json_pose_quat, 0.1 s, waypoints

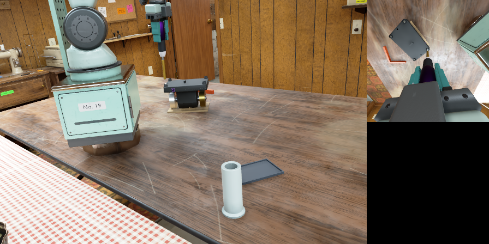R 199 242 308, -4 8 -100, -62 -78 -4, 35. Camera 243 -975 408, 0 94 -35, 99 -4 -10
{"arm": {"position": [0.199, 0.242, 0.308], "rotation": [0.031, -0.944, 0.328, 0.032], "gripper": 0.035}}

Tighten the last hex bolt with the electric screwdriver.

{"arm": {"position": [0.202, 0.237, 0.301], "rotation": [0.041, -0.943, 0.328, 0.042], "gripper": 0.000}}
